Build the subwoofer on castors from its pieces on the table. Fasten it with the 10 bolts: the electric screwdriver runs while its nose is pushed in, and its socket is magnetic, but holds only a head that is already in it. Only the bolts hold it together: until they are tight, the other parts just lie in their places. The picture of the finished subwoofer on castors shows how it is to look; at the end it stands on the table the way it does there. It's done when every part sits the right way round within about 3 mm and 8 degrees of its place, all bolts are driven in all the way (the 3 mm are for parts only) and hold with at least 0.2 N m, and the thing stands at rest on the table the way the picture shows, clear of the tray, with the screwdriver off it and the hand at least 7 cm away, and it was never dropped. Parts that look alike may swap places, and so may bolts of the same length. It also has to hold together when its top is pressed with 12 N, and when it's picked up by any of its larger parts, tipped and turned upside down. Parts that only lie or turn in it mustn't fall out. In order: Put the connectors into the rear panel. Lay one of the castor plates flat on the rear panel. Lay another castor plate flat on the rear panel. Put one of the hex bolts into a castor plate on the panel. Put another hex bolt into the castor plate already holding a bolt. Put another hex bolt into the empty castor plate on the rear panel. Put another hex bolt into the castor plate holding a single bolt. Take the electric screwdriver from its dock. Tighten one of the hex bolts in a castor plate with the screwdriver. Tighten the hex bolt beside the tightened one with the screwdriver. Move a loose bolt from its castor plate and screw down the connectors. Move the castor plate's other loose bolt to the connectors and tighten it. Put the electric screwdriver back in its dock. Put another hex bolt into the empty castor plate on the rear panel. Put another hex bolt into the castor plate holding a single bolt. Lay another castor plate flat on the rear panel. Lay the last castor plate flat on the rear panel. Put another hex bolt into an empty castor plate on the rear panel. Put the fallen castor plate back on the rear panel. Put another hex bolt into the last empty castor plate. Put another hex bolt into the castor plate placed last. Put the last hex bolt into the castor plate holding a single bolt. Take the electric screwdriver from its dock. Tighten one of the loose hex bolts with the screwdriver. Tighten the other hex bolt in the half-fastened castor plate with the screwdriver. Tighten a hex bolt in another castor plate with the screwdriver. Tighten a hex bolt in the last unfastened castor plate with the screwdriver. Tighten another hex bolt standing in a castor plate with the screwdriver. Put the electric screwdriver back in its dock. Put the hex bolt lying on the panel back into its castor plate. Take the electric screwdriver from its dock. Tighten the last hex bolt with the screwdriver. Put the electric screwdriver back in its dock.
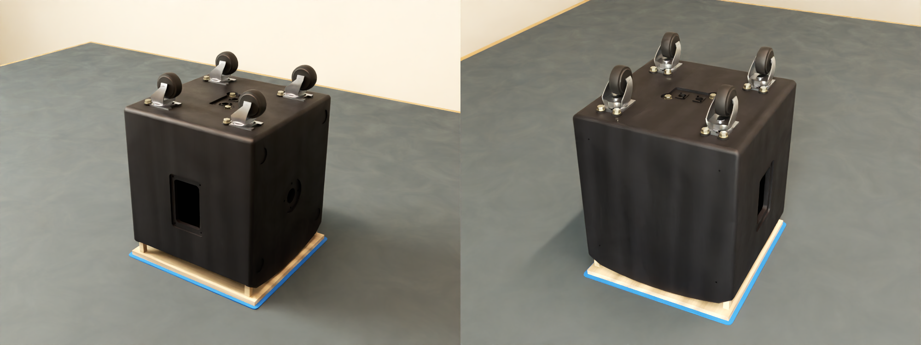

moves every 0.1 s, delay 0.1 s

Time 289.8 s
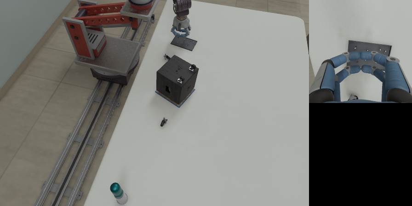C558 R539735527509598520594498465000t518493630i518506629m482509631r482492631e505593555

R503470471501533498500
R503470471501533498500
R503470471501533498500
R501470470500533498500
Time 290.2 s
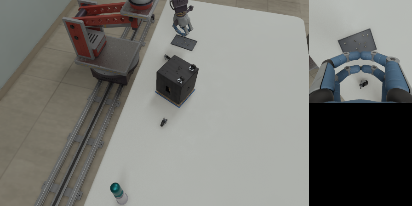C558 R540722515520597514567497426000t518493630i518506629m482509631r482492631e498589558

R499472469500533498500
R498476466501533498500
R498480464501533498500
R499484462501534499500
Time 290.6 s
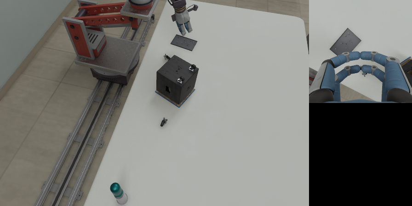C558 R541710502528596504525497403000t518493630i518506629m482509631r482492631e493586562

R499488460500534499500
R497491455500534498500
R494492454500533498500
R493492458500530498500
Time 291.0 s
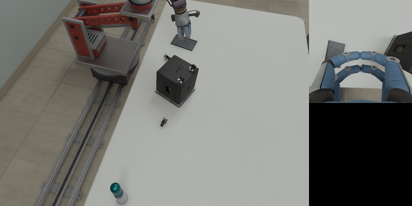C558 R540705484529595491476498403000t518493630i518506629m482509631r482492631e492587558

R494490462498525496500
R494490465497519494500
R495491467495513492500
R495492470492507490500
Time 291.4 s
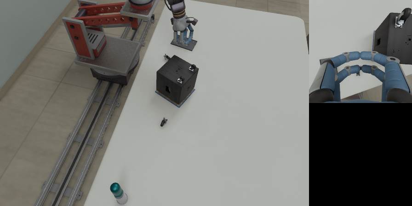C558 R538701467529594479443499418000t518493630i518506629m482509631r482492631e492590553

R496492472491503489500
R496492472490501488500
R496492471490500488500
R493492472490500488500
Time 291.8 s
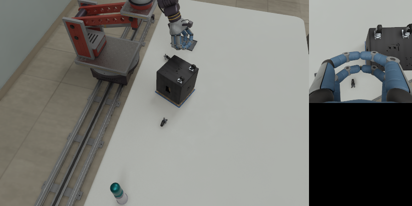C558 R537697455541585467437500422000t518493630i518506629m482509631r482492631e489591550

R493494473490500488500
R493496473490500488500
R494498472490500488500
R493501472489500488500
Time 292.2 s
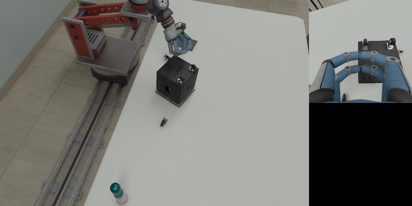C558 R534694443554572456437500422000t518493630i518506629m482509631r482492631e485594545

R494503472489500488500
R494504472490500488500
R495505472490500488500
R495506472489500488500
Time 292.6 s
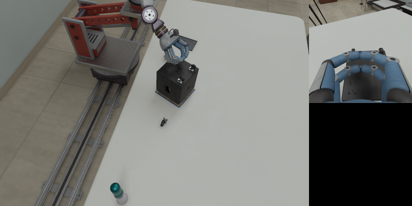C558 R532695431565555448438500422000t518493630i518506629m482509631r482492631e482600535

R495506474490500488500
R494505476491501489500
R495504480492501491500
R497503485494500494500
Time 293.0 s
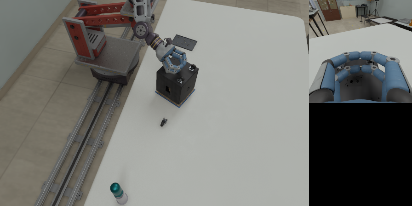C558 R531696420573536442437500422000t518493630i518506629m482509631r482492631e479609525

R498502491497500496500
hold
hold
hold
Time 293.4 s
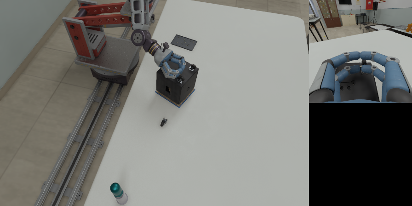C558 R530697415575528440437500422000t518493630i518506629m482509631r482492631e478614521

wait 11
R500501500i500498499m500496498r500504498
R499504499i500499499
R499506499t500501500i500499500
R499507499m500497499r500503499
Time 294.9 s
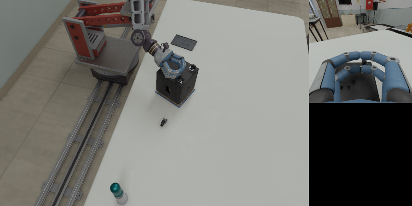C558 R530698415575528440437500422000t518493630i518506629m482509631r482492631e479614520

R499506500t500500499i500499500
R499505500t500500499
R500503500
hold
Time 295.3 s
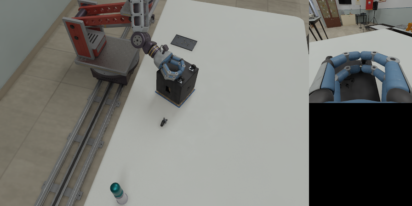C558 R529700415575528440437500422000t518493630i518507630m482509631r482492631e478616519

hold
Ri500500499r500502498
hold
hold
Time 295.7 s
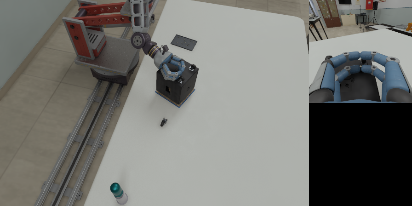C558 R529700415575528440437500422000t518493630i518507629m482509631r482492631e478616519

Ri500499500
hold
Ri500499500
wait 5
R500501500
R500502499
R500502499
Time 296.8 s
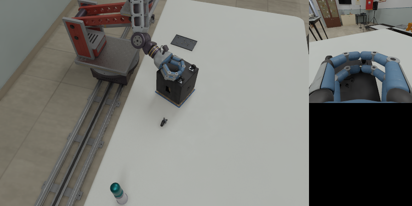C558 R529701415575528440437500422000t518493629i518507630m482509631r482491630e478616519

R500502499
hold
R501502500
hold
